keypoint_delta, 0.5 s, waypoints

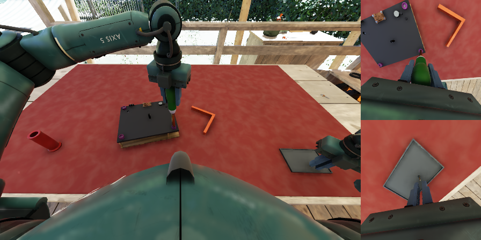R 497 441 157, 0 100 0, 77 0 -64, 8. L -29 267 312, 1 100 0, 95 -1 -33, 34. Base. Head 0 50. Camera 475, 0 77 64, 100 0 0

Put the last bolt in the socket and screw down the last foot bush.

R503517504496501503503501497 L500499500469501511531500489 B500500500 E500500
